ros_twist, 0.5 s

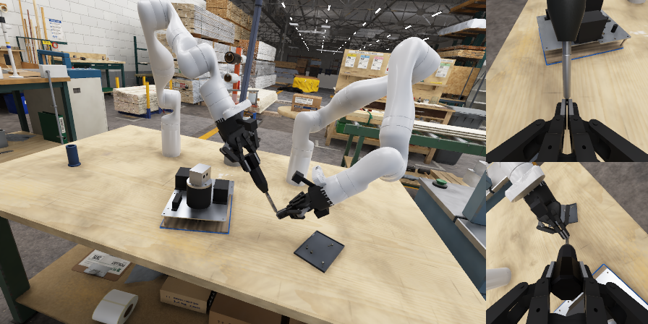R 471 189 230, -1 57 -82, 84 -44 -32, 34. L 470 317 85, 0 -73 -69, -100 0 0, 2. Camera 1110 328 501, -89 -22 -39, -28 95 10

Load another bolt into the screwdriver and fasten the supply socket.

right_twist: {linear: {x: 0.000, y: 0.001, z: 0.000}, angular: {x: 0.01, y: 0.63, z: -0.89}}
right_gripper: {position: 0.024}
left_twist: {linear: {x: 0.000, y: 0.000, z: 0.000}, angular: {x: 0.00, y: 0.00, z: 0.00}}
left_gripper: {position: 0.000}
